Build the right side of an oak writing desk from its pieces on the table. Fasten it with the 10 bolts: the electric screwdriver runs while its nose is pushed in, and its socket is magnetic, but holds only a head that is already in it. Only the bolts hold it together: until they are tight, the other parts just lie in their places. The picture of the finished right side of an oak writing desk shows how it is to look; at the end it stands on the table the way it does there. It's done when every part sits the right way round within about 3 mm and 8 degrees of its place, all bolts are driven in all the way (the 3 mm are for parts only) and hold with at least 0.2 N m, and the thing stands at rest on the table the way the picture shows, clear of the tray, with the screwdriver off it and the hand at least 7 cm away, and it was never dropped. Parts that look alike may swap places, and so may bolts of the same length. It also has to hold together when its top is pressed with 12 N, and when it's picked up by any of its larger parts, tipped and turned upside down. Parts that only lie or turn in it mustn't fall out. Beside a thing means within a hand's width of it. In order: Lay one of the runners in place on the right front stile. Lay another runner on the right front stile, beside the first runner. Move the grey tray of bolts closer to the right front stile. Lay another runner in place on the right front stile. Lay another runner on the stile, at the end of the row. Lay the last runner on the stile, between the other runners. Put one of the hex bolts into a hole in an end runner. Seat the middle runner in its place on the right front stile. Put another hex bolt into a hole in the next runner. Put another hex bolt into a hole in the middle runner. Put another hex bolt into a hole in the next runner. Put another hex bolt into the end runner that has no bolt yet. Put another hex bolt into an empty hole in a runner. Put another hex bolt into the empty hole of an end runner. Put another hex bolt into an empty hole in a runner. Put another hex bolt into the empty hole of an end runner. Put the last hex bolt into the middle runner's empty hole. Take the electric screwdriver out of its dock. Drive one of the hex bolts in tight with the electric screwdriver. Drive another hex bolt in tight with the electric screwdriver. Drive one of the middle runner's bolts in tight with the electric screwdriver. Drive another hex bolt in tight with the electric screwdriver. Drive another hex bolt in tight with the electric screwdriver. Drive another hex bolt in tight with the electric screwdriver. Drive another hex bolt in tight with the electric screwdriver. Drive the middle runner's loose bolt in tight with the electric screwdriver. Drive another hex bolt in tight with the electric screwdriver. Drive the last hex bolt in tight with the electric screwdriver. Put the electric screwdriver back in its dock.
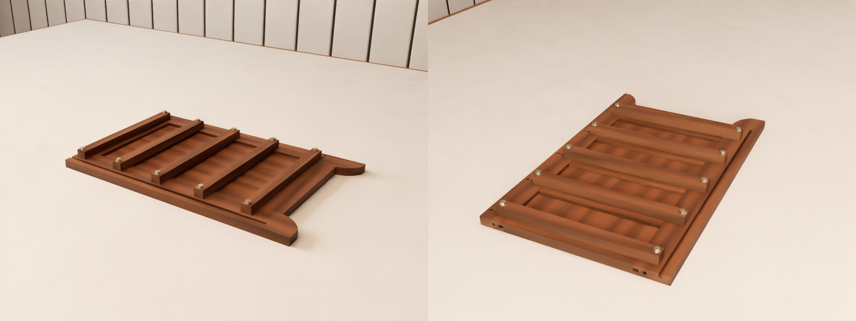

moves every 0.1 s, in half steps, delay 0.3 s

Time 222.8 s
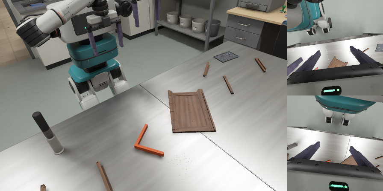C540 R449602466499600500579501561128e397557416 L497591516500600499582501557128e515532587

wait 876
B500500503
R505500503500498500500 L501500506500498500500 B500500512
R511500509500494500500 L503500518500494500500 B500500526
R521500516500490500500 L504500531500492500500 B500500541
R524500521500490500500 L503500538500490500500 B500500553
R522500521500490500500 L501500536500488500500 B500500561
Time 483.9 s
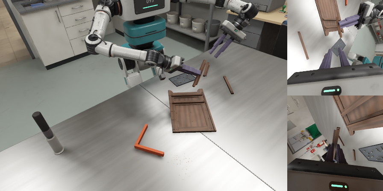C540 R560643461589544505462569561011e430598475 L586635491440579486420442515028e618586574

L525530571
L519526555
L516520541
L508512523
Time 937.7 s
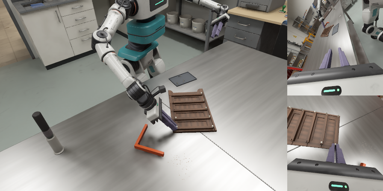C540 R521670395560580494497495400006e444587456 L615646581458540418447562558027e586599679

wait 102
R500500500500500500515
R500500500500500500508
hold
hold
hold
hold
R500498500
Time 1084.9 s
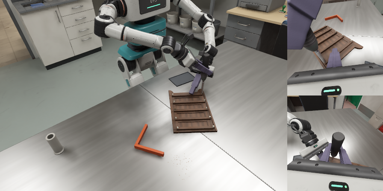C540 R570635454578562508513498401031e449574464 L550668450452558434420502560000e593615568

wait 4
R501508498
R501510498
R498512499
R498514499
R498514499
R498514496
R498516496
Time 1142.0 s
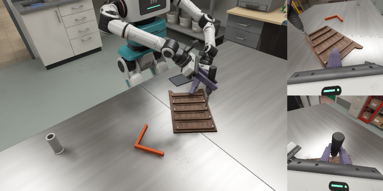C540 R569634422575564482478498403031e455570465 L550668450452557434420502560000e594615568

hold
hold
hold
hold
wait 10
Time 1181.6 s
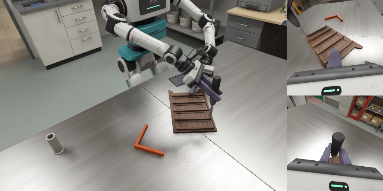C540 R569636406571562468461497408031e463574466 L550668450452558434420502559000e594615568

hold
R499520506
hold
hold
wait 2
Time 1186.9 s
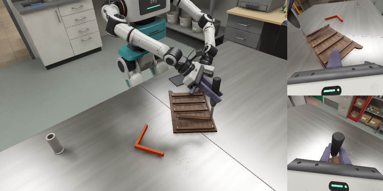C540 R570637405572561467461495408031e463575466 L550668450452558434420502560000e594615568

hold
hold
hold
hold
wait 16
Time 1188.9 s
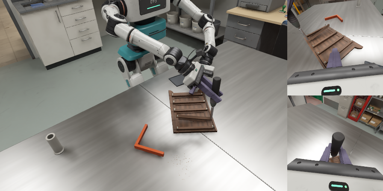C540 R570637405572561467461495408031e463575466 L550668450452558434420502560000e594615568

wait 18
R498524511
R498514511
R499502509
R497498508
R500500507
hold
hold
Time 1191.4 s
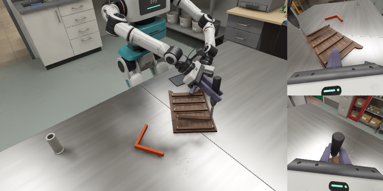C540 R569636405571562467461496408031e463574466 L550668450452558434420502560000e594615568

hold
R500506504
hold
hold
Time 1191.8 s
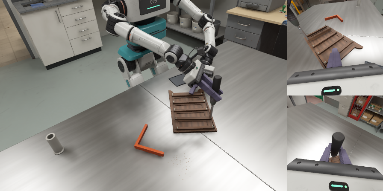C540 R569636406571563468461496408031e463574466 L550668450452558434420502560000e594615568

hold
hold
hold
hold
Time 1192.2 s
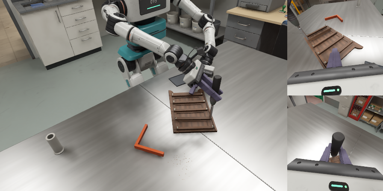C540 R569636406571563468461497408031e463574466 L550668450452558434420502560000e594615568

hold
hold
hold
hold
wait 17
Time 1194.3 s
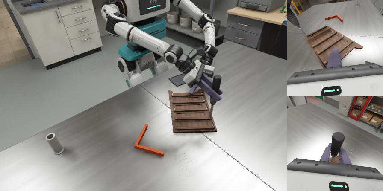C540 R569636406571563468461497408031e463574466 L550668450452558434420502560000e594615568

hold
hold
hold
hold
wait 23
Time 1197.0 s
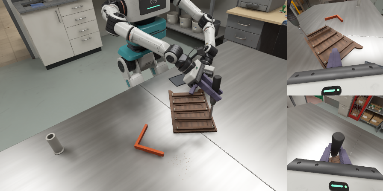C540 R569636406571563468461497408031e463573466 L550668450452558434420502560000e594615568

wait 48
R502502504
hold
hold
hold
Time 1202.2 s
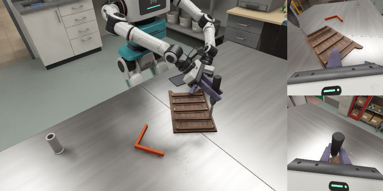C540 R569636406571563468461497408031e463573466 L550668450452558434420502560000e594615568

hold
hold
hold
hold
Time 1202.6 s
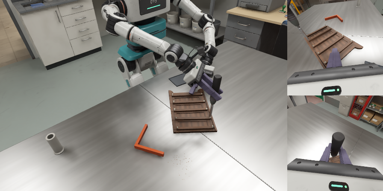C540 R570635406571563469461497408031e463573466 L550668450452557434420502560000e594615568

hold
hold
hold
hold
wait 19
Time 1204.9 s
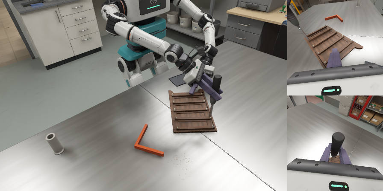C540 R570635406571563469461497408031e463573466 L550668450452557434420502560000e594615568

hold
hold
hold
hold
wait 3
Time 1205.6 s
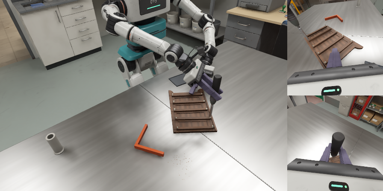C540 R570635406571563469461497408031e463573466 L550668450452557434420502560000e594615568

hold
hold
hold
hold
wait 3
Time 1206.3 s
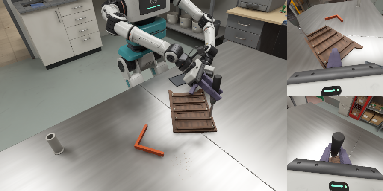C540 R570635406571563469461497408031e463573466 L550668450452558434420502560000e594615568

hold
hold
hold
hold
hold
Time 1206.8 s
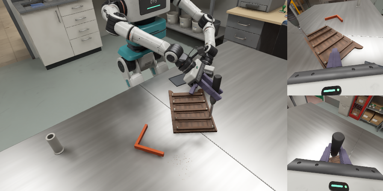C540 R570635406571563469461497408031e463573466 L550668450452558434420502560000e594615568

hold
hold
hold
hold
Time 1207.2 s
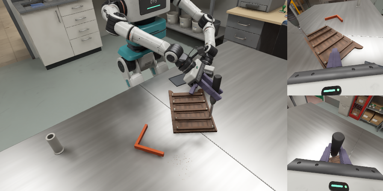C540 R570635406571563469461497408031e463573466 L550668450452558434420502560000e594615568

hold
hold
hold
hold
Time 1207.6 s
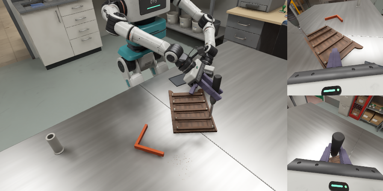C540 R570635406571563469461497408031e463573466 L550668450452558434420502560000e594615568

hold
hold
hold
hold
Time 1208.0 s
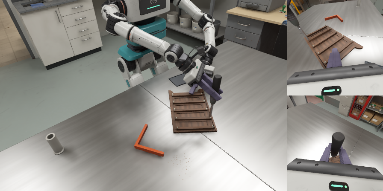C540 R570635406571563469461497408031e463573466 L550668450452558434420502560000e594615568

hold
hold
hold
hold
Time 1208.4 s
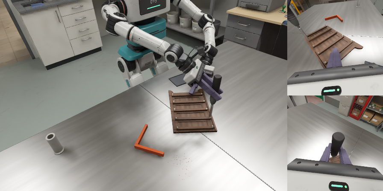C540 R570635406571563469461497408031e463573466 L550668450452558434420502560000e594615568

hold
hold
hold
hold
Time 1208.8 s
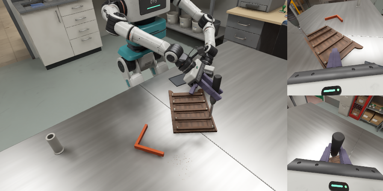C540 R570635406571563469461497408031e463573466 L550668450452558434420502560000e594615568

hold
hold
hold
hold
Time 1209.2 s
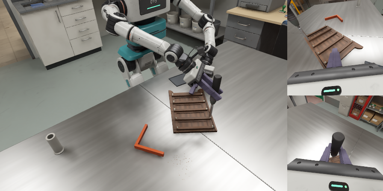C540 R570635406571563469461497408031e463573466 L550668450452558434420502560000e594615568

hold
hold
hold
hold
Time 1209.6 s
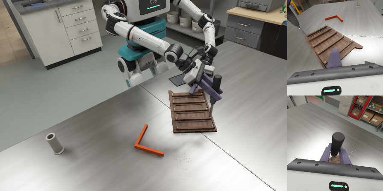C540 R570635406571563469461497408031e463573466 L550668450452558434420502560000e594615568

hold
hold
hold
hold
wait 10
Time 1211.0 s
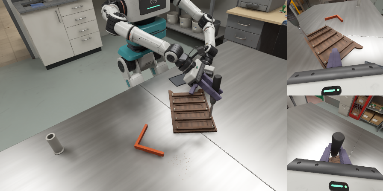C540 R570635406571563469461497408031e463573466 L550668450452558434420502560000e594615568

hold
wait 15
R501500498
R501492498
R501486498
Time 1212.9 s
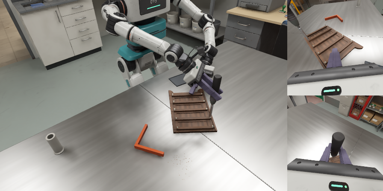C540 R570635406571563469461497408031e463573466 L550668450452558434420502560000e594615568

R502478497
R501480498
hold
hold
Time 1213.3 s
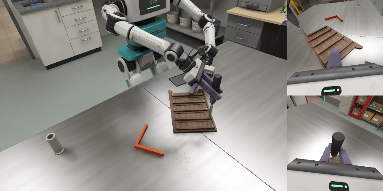C540 R570634406570564469461498408031e463572466 L550668450452557434420502560000e594615568

hold
hold
hold
hold
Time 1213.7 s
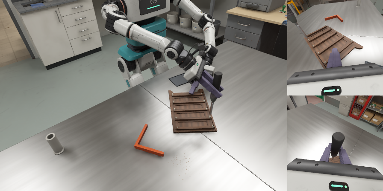C540 R570632406571564469461498408031e463571466 L550668450452557434420502560000e594615568

hold
hold
hold
hold
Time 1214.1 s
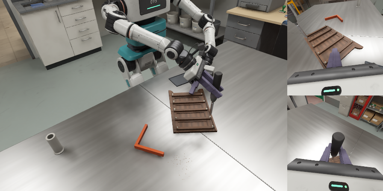C540 R570632406571564469461498408031e463571466 L550668450452557434420502560000e594615568

hold
hold
hold
hold
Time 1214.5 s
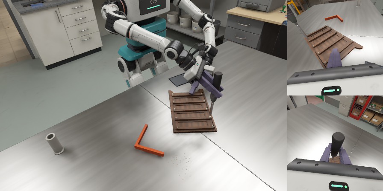C540 R570632406571564469461498408031e463571466 L550668450452557434420502560000e594615568

hold
hold
hold
hold
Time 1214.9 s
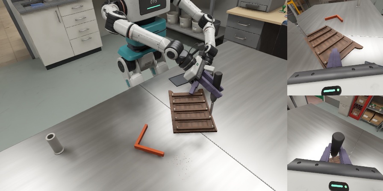C540 R570632406571564469461498408031e463571466 L550668450452557434420502560000e594615568

hold
hold
hold
hold
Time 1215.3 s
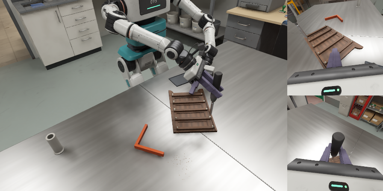C540 R570632406571564469461498408031e463571466 L550668450452557434420502560000e594615568

hold
hold
hold
hold
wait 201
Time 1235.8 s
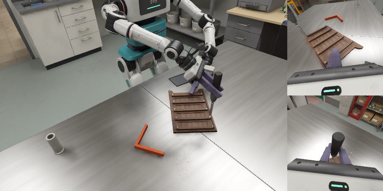C540 R570632406571564469461498408031e463571466 L550668450452557434420502560000e594615568

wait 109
R499502497
R499512494
R499518494
R502514497
R501506498
R501504498
R499506497
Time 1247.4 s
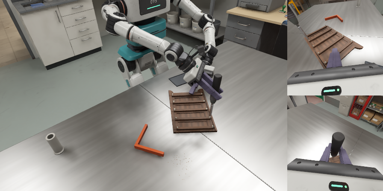C540 R569634406571564469461498408031e463573466 L550668450452557434420502560000e594615568

R498506499
hold
hold
hold
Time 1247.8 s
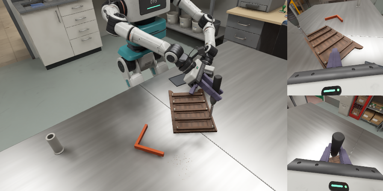C540 R569635405571564469461498408031e463574466 L550668450452557434420502560000e594615568

hold
hold
hold
hold
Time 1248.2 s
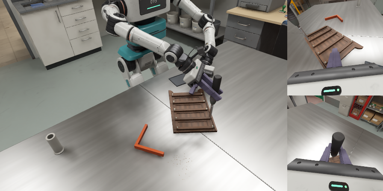C540 R569635406571564469461498408031e463574466 L550668450452557434420502559000e594615568

hold
hold
hold
hold
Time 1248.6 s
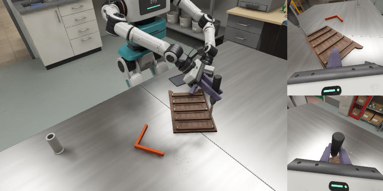C540 R569635406571564469461498408031e463574466 L550668450452557434420502559000e594615568

hold
hold
hold
hold
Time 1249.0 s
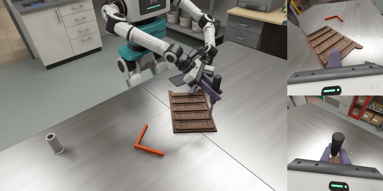C540 R569635406571564469461498408031e463574466 L550668450452557434420502559000e594615568

hold
hold
hold
hold
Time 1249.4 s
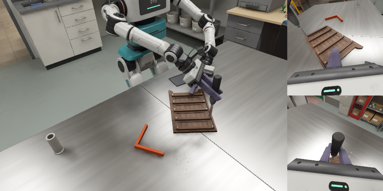C540 R569635406571564469461498408031e463574466 L550668450452557434420502559000e594615568

hold
hold
hold
hold
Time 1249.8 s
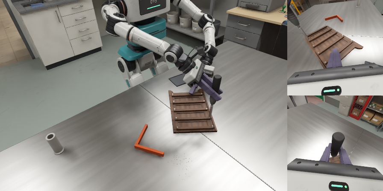C540 R569635406571564469461498408031e463574466 L550668450452557434420502559000e594615568

hold
hold
hold
hold
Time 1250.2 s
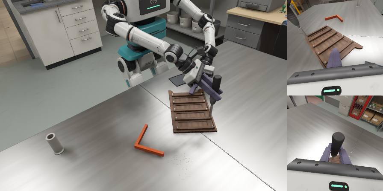C540 R569635406571564469461498408031e463574466 L550668450452557434420502559000e594615568

hold
hold
hold
hold
